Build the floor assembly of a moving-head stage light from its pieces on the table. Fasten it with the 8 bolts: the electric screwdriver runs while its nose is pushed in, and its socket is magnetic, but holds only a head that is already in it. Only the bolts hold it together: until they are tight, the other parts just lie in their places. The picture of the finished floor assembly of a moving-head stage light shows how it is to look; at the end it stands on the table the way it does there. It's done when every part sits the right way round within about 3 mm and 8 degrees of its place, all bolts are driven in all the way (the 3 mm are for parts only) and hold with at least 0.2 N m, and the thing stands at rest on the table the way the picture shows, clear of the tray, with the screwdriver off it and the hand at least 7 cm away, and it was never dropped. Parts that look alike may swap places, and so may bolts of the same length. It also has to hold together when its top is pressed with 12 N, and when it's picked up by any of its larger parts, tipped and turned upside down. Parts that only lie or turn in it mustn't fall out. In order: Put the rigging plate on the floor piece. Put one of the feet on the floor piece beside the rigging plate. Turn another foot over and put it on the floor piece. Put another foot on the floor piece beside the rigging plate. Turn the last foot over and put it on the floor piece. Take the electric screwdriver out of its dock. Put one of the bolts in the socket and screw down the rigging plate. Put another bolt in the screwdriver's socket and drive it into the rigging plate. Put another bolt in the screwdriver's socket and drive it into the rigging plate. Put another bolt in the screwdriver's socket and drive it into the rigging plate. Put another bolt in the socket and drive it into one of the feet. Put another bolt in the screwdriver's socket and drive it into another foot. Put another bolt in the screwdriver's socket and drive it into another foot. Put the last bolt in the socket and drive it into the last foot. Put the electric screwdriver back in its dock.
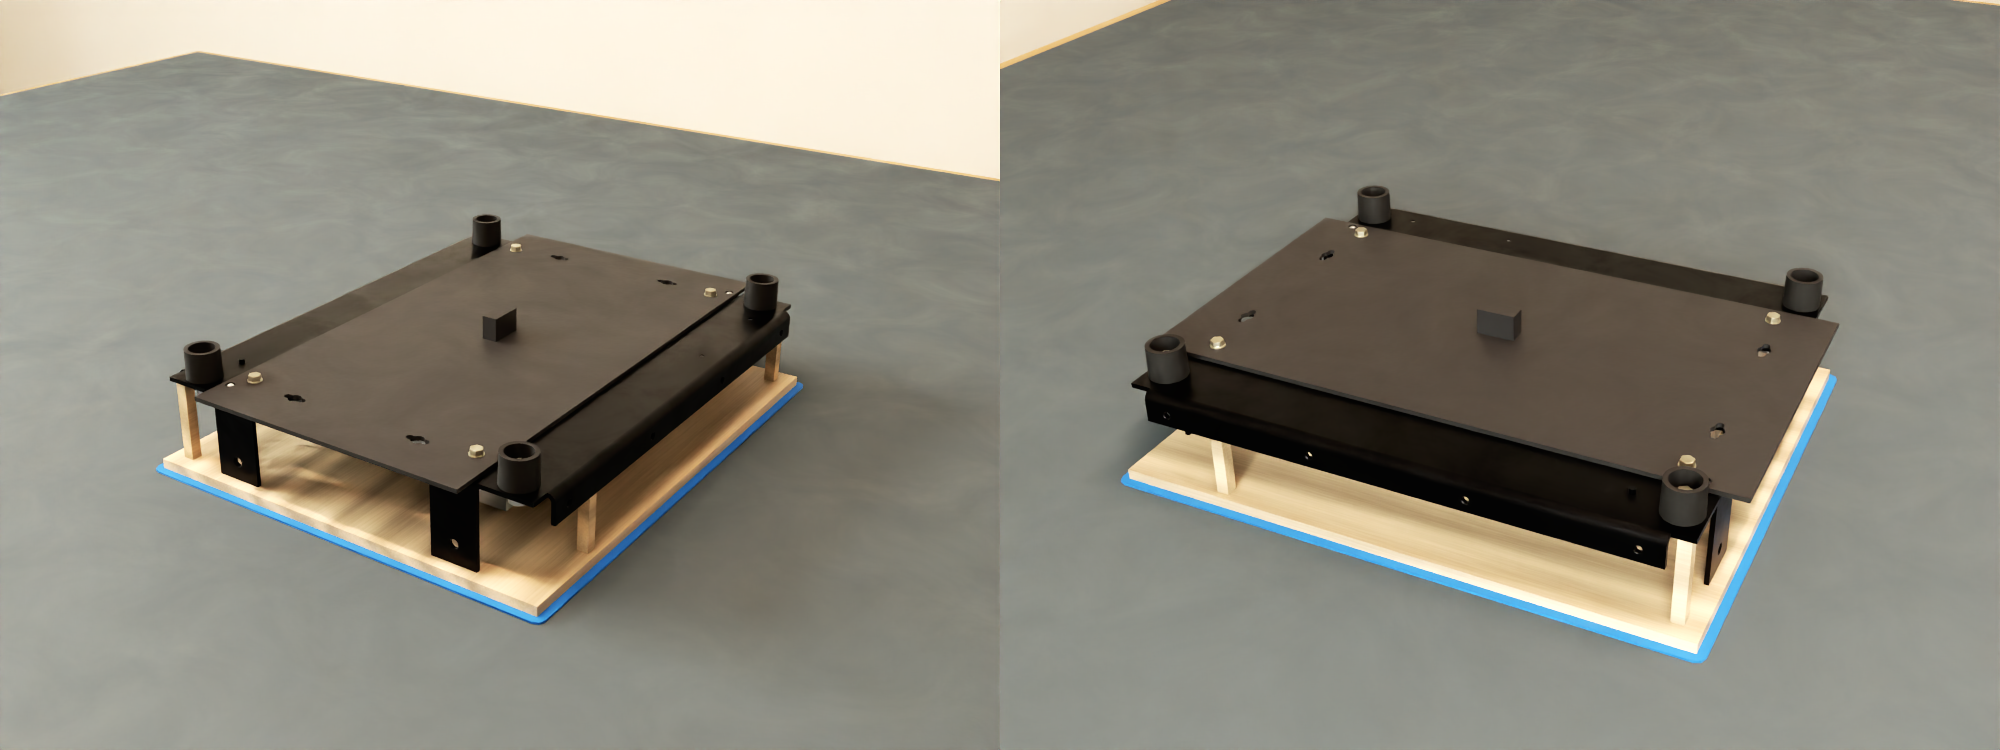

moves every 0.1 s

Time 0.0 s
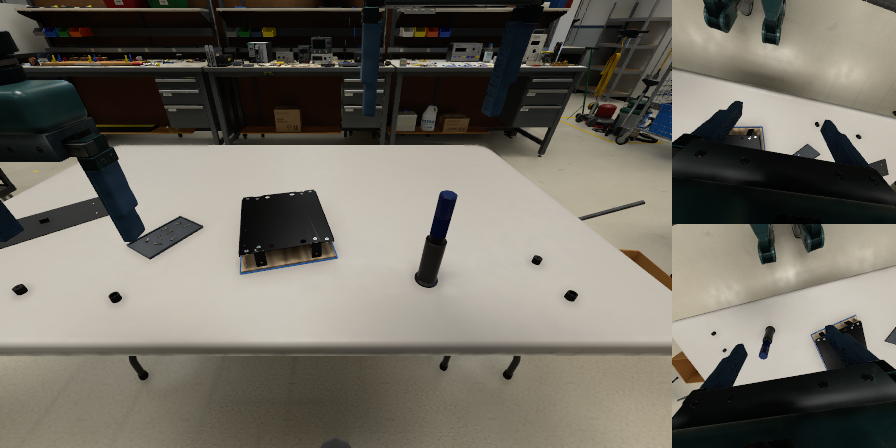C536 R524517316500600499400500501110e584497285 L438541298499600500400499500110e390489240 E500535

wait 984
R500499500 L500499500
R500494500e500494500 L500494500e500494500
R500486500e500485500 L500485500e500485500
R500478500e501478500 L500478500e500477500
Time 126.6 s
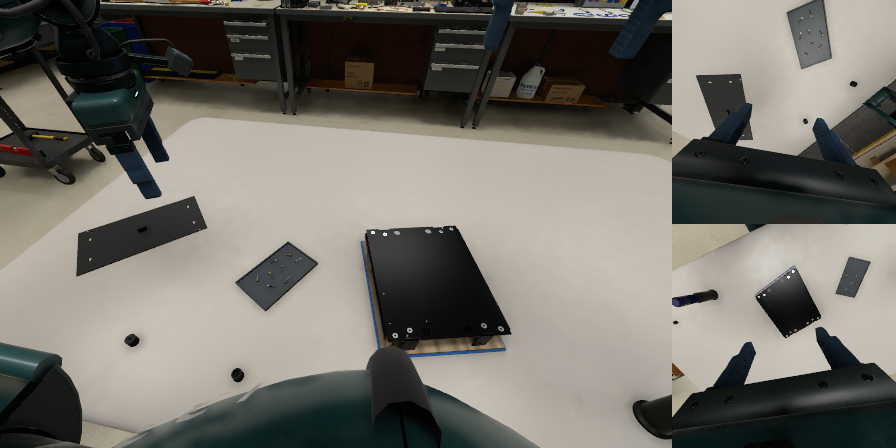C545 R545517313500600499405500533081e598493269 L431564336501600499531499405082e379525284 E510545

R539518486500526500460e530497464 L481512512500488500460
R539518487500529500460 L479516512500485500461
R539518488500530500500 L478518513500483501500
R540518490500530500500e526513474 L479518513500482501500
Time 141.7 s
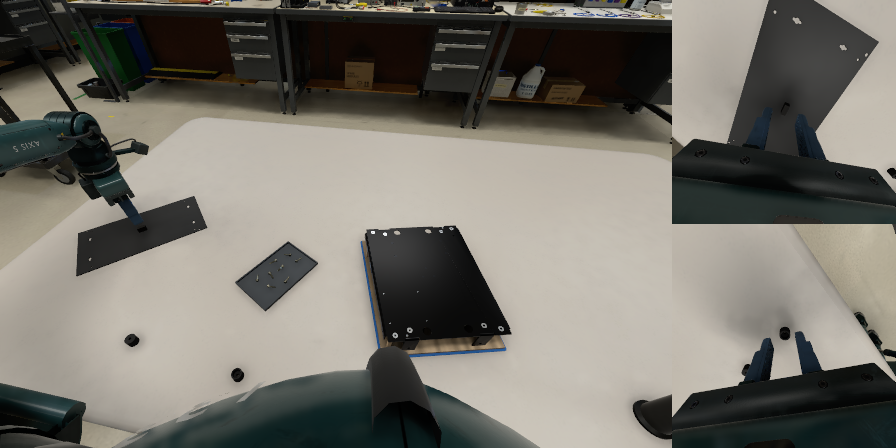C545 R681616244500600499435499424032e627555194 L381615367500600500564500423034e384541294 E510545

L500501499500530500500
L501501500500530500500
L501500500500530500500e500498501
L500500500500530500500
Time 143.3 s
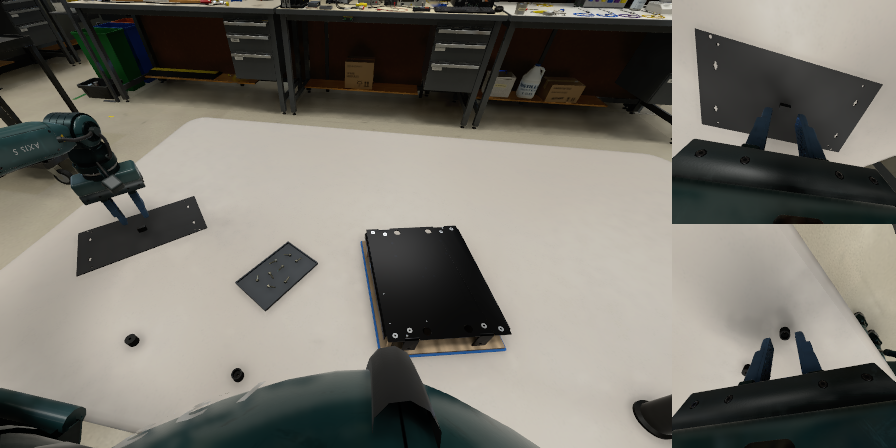C545 R681616244500600499435499424032e627555194 L381615366499600500416499446034e384542293 E510545

L500500500500502500500
hold
hold
hold
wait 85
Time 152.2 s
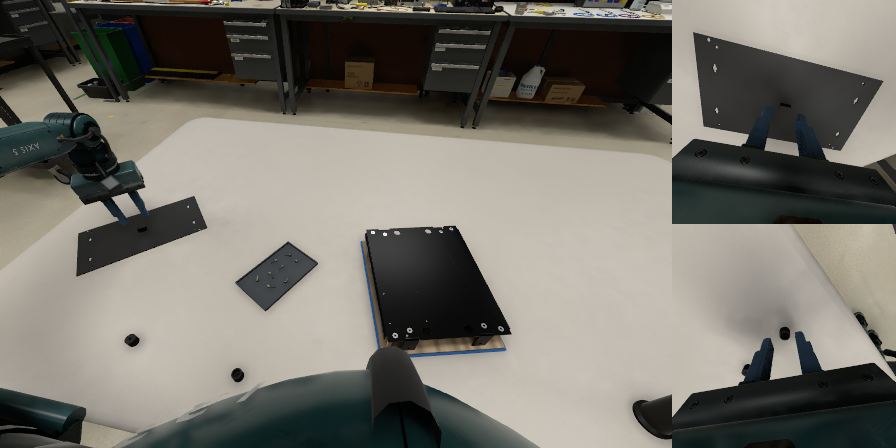C545 R681616244500600499435499424032e627555194 L381615366499600500415499448034e384542293 E510545

L500502500
L499508499
L499514499e502501502
L500516500500499499500
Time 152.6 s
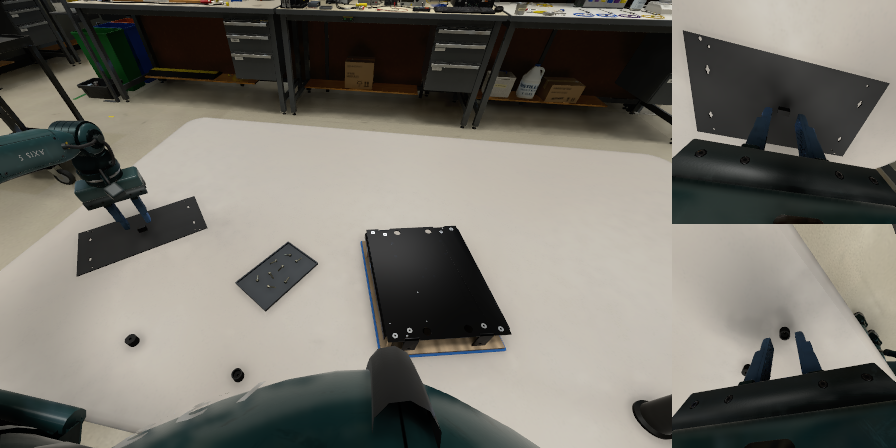C545 R681616244500600499435499424032e627555194 L381619366499600500415499447034e384543294 E510545

L500514501
L500513500500500500500
L499509499
L500505499
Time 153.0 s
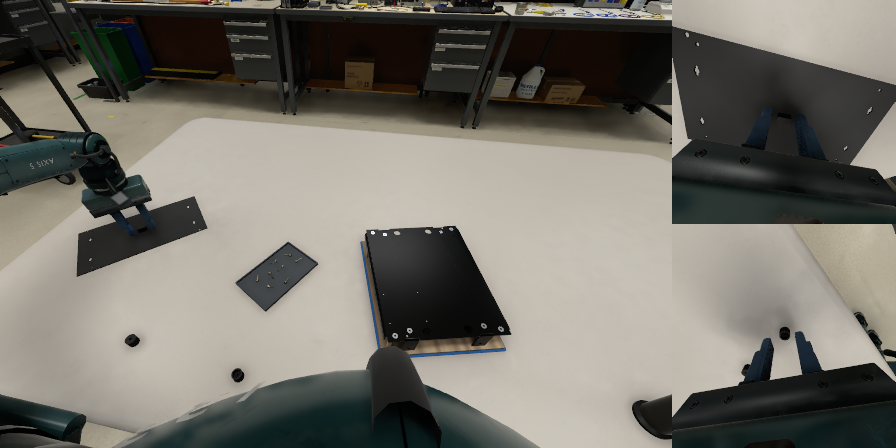C545 R681616244500600499435499424032e627555194 L381624366500600500415500447034e386545295 E510545

hold
L500500500
L500499500500500500466
hold
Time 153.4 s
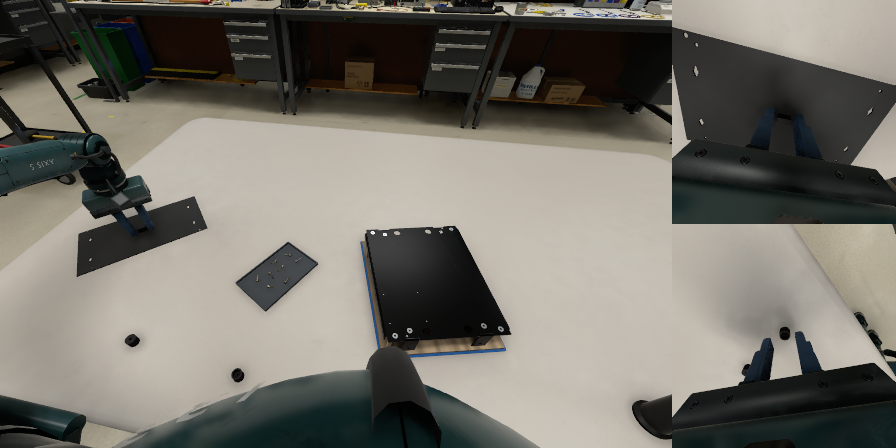C545 R681616244500600499435499424032e627555194 L381624366500600500415500447028e385545295 E510545

L500500500
hold
hold
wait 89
L499495500
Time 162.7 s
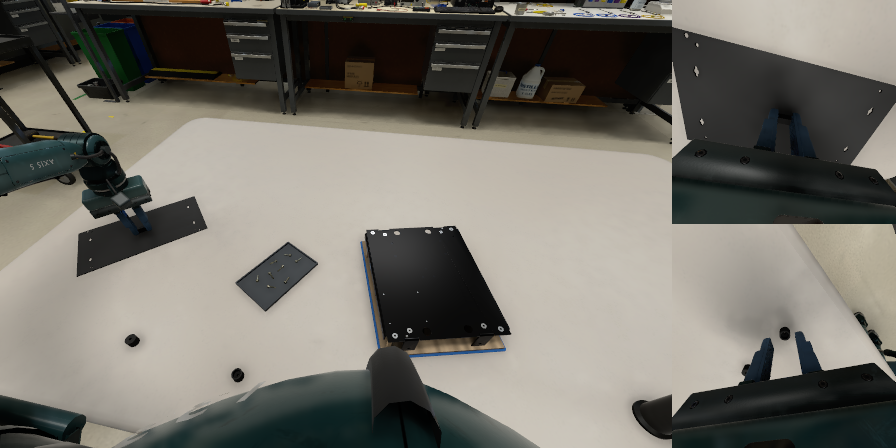C545 R681616244500600499435499424032e627555194 L381624366500600500415500447018e385545295 E510545

L500487500
L512479498501498500500
L528475495501497500500
L540477492500496500500
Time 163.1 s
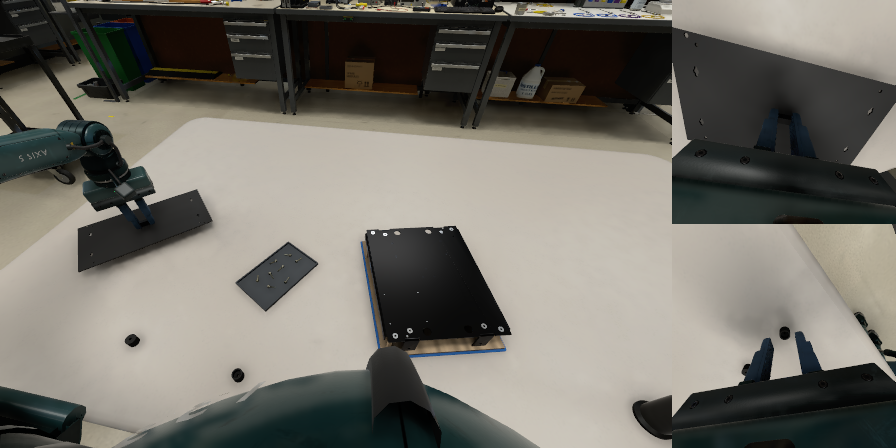C545 R681616244500600499435499424032e627555194 L386618365500600500417500445018e383542292 E510545

L547481489500494500500
L548484488500493499500
L546483488500493499500
L546485489500492500500e503492504
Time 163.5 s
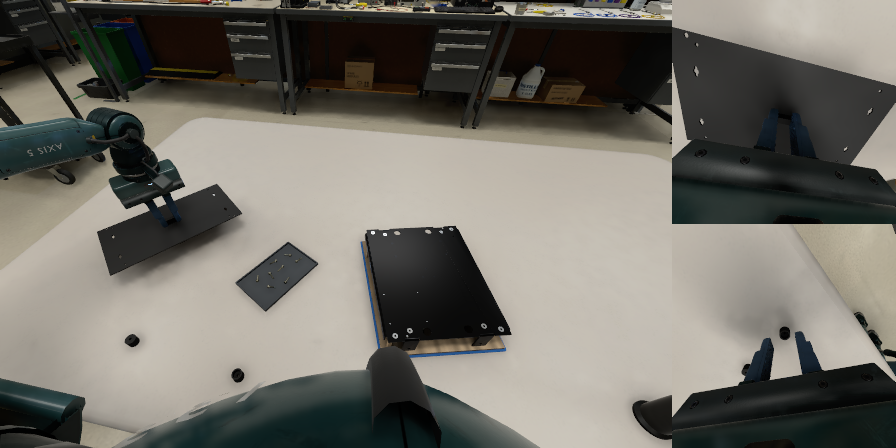C545 R681616244500600499435499424032e627555194 L409610359500600500424500435018e382539290 E510545

Re499504499 L546487490500492500500
L545489490499492499500e508494510
Re499503499 L545489489499491499500
L547488490500491500500e512492513
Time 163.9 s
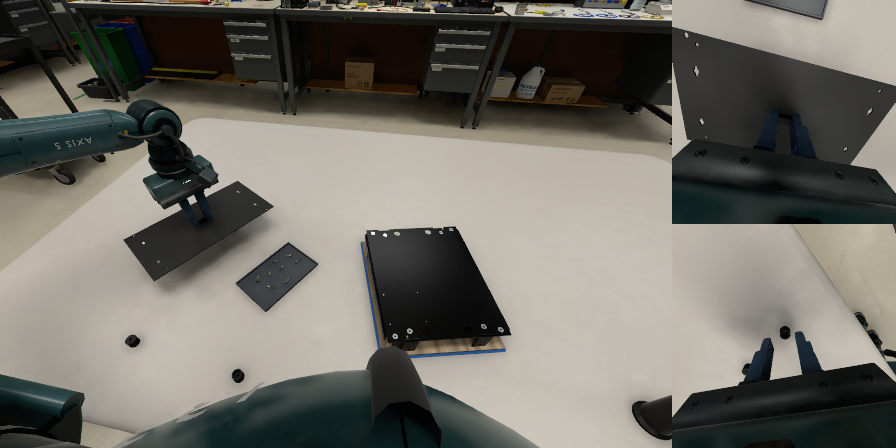C545 R684615248500600499435499424032e630553198 L432604357500600500434500425018e387535297 E510545

R500501499500500500500 L546491489500491500500
L548489490501490500500
L548490488500490500500
L549489488500490500500e522492518
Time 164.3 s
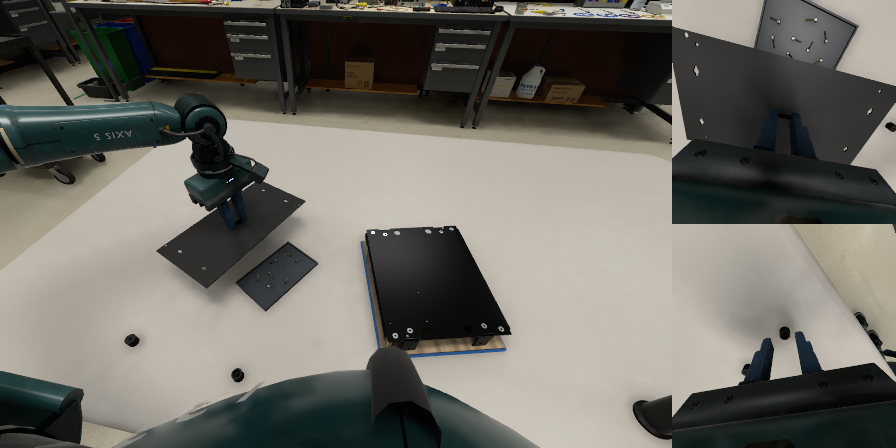C545 R681616244500600499435499424032e627555194 L451602349500600500446500416018e392534301 E510545

L548489487500490500500
L548489487500490500500
R500500500 L548489489500490499500
L548492489500490499500
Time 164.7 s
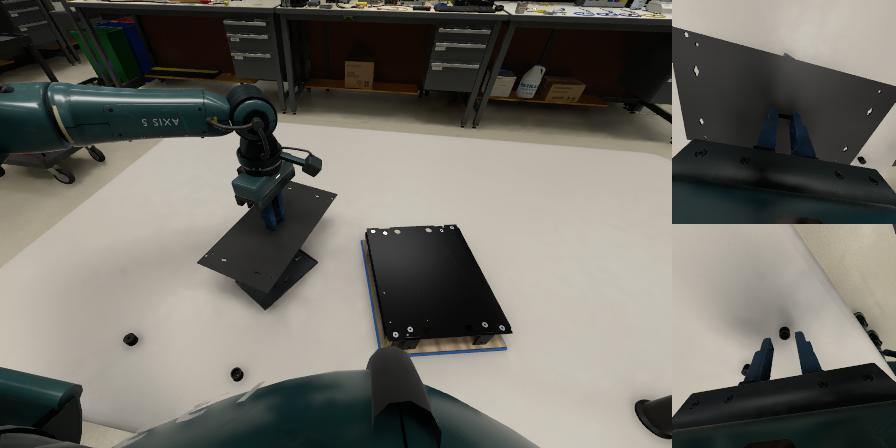C545 R681615244500600499435499424032e626555194 L472597344500600500461500408018e404531309 E510545

L548494489500490500500e535493518
L549494488500490500500
L549493488500490500500
L548494487500491500500
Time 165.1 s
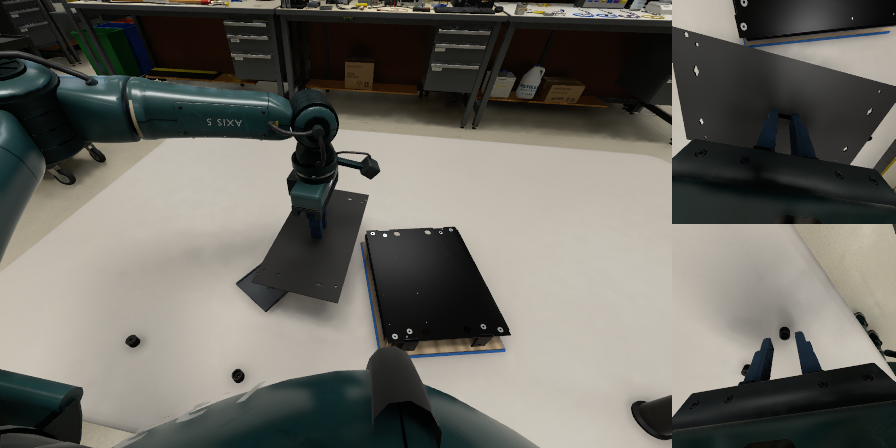C545 R684615248500600499435499424032e629553198 L496595342500600499477499403018e423528320 E510545

L548494488500491500500
L547495487500491500500e542496506
L549495487500491499500
L549497488501492499500
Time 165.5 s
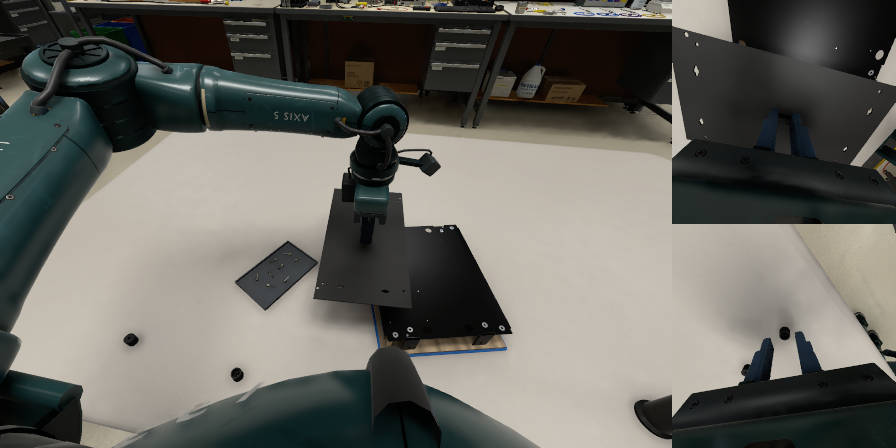C545 R681615244500600499435499424032e626555194 L515594333500600499491499400018e440528320 E510545

L548500490501493500500
L546503489500493500500
L545506487500493500500
L540512488500494500500
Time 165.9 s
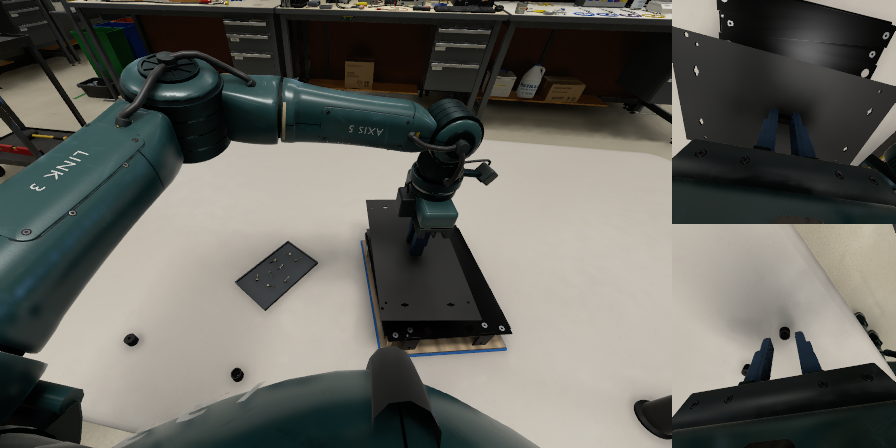C545 R681615244500600499435499424032e626555194 L536597327500600499502499400018e460530318 E510545

L533520490500495500500
L520522495500497499500
L508519499501499499500
L500511501
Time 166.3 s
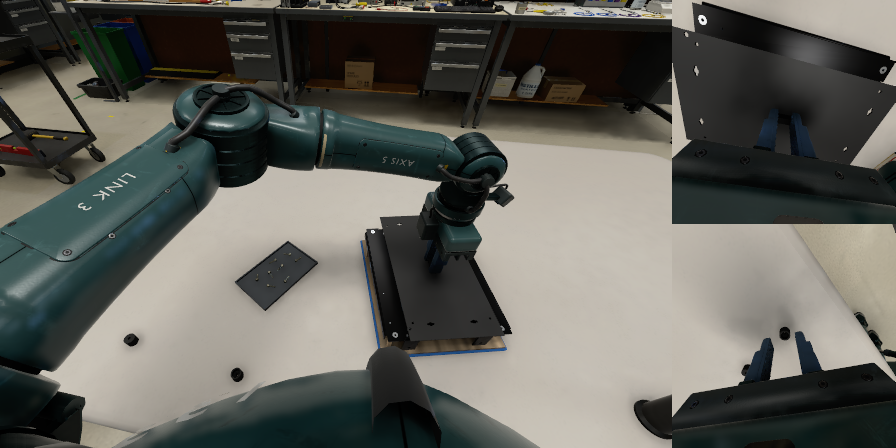C545 R681615244500600499435499424032e626555194 L543607326500600500506500400018e470536316 E510545

L499503500500500500500
hold
hold
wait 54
L500501500
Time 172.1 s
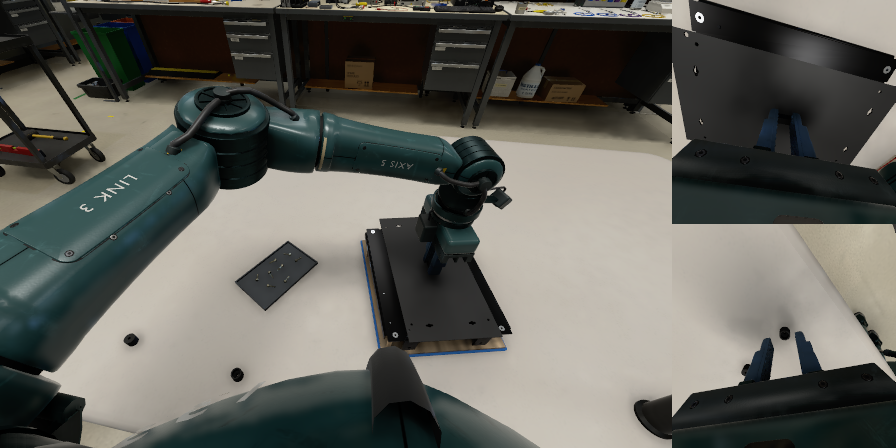C545 R681615244500600499435499424032e626555194 L543607326500600500506500400018e470537316 E510545

L500506499
L500508499
L500506499500499500500
L500503500
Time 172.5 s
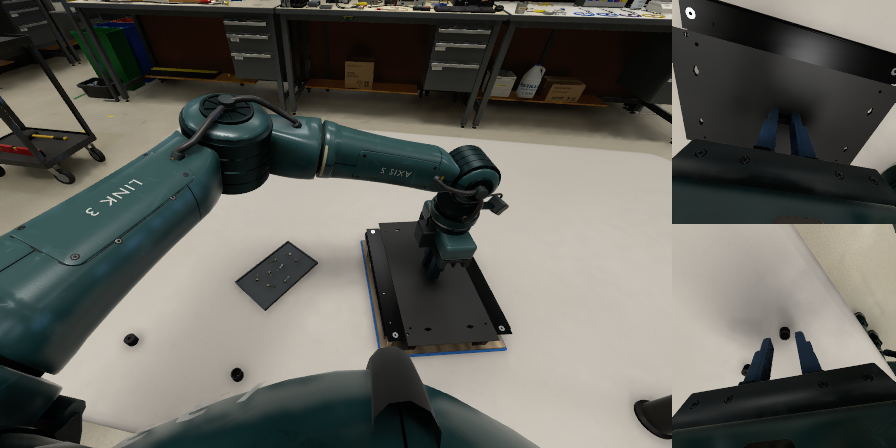C545 R681615244500600499435499424032e626555194 L543611325500600500507500400018e470539316 E510545

L500503501
L500502501
L500502501
hold
hold
L500502501500500500500
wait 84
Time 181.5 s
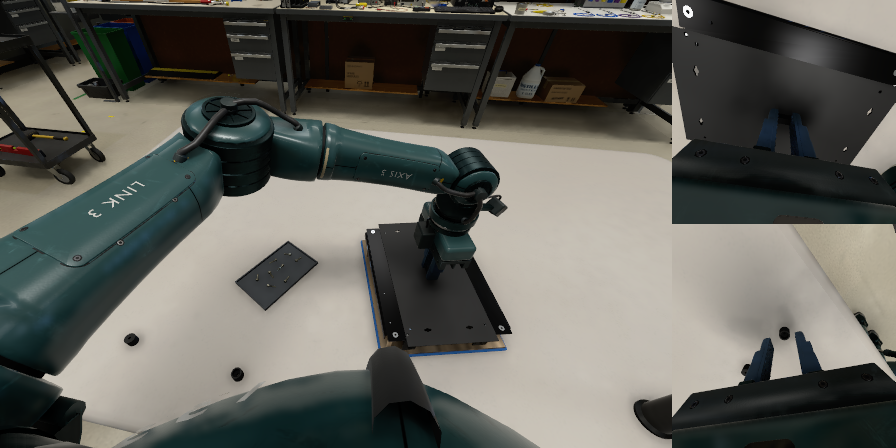C545 R683615245500600499435499424032e628554195 L545611326500600499507499400018e472538316 E510545

R499505500
R499510500
R498513500
R498513500
